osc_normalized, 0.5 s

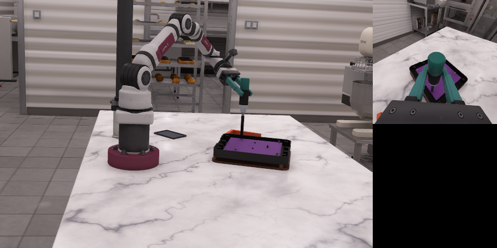R 408 207 216, 42 -78 -47, -87 -50 4, 34. Camera -8 -1574 498, 11 97 -22, 99 -10 5

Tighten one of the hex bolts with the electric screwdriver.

[-0.005, -0.076, 0.007, 0.109, -0.007, 0.005, 0.50]
